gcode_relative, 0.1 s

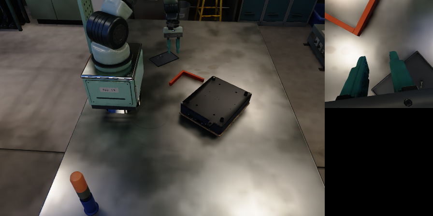R 238 291 99, 6 -39 -92, -99 -12 -2, 35. Camera 266 -872 831, -5 70 -71, 100 7 -1

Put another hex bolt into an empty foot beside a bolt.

G91 G1 X-14.4 Y8.5 Z-5.3 A3.6 B0.5 C-1.8 S37.1
